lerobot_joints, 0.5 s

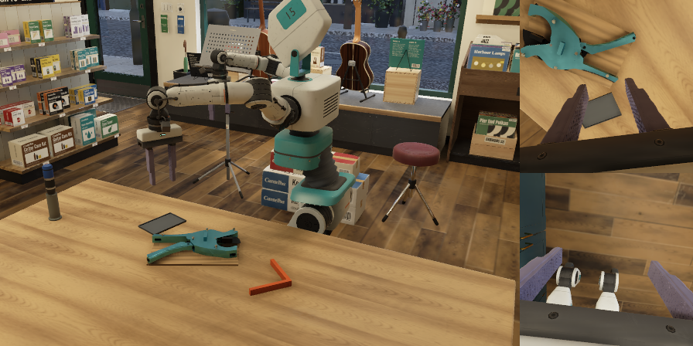R joints 102 19 -84 82 -80 102 -115, 485 -64 253, 0 0 -100, -1 -100 0, 128. L joints 26 121 -42 73 120 -87 -65, 236 700 258, 0 0 -100, 50 86 0, 55. Torso joints 316. Base. Camera -690 1866 868, 42 -83 -37, -89 -45 1
{"right_j1.pos": 102.5, "right_j2.pos": 18.5, "right_j3.pos": -83.6, "right_j4.pos": 81.6, "right_j5.pos": -79.6, "right_j6.pos": 101.8, "right_j7.pos": -114.8, "right_grip.pos": 100, "left_j1.pos": 25.6, "left_j2.pos": 121.0, "left_j3.pos": -41.6, "left_j4.pos": 73.2, "left_j5.pos": 120.2, "left_j6.pos": -87.3, "left_j7.pos": -65.3, "left_grip.pos": 43, "t1.pos": 315.8, "forward.pos": 0.0, "left.pos": 0.0, "turn_left.pos": 0.0}

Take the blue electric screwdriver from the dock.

{"right_j1.pos": 102.4, "right_j2.pos": 18.5, "right_j3.pos": -83.7, "right_j4.pos": 81.5, "right_j5.pos": -79.6, "right_j6.pos": 101.7, "right_j7.pos": -114.9, "right_grip.pos": 100, "left_j1.pos": 25.5, "left_j2.pos": 120.9, "left_j3.pos": -41.5, "left_j4.pos": 73.2, "left_j5.pos": 120.1, "left_j6.pos": -87.3, "left_j7.pos": -65.3, "left_grip.pos": 43, "t1.pos": 315.8, "forward.pos": 32.4, "left.pos": 0.0, "turn_left.pos": 0.1}
